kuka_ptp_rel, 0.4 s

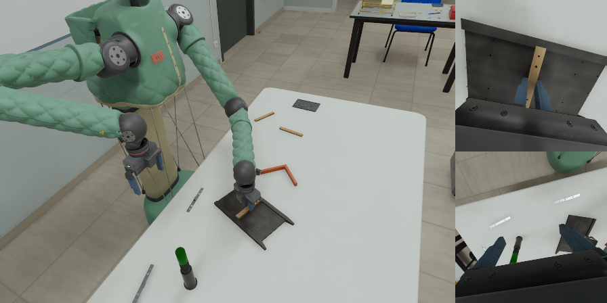R joints 22 109 -35 130 96 -70 30, 475 -567 330, 0 0 -100, 0 100 0, 110. L joints 45 -11 -62 67 31 -101 130, 717 -322 32, 3 6 -100, 93 -37 0, 15. Torso joints 770. Camera 1070 -1028 1011, -40 65 -65, 88 46 -8

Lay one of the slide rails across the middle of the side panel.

L: PTP_REL {A1 -0.45, A2 -0.03, A3 0.67, A4 -0.19, A5 0.54, A6 0.83, A7 -0.43}
L: GRIP(0.0)
